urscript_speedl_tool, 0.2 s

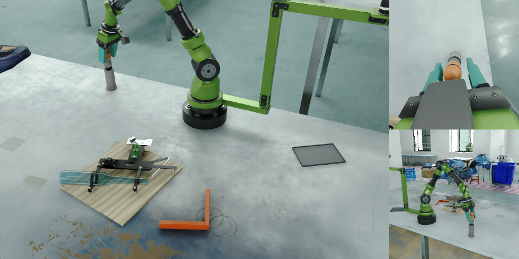R -359 640 1359, -26 95 15, 49 0 87, 55. Camera 787, 0 60 80, 100 0 0

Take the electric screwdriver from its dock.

speedl(in_tool([-0.003, -0.005, 0.072, 0.00, -0.01, 0.01]), a=5)
rq_move(114)
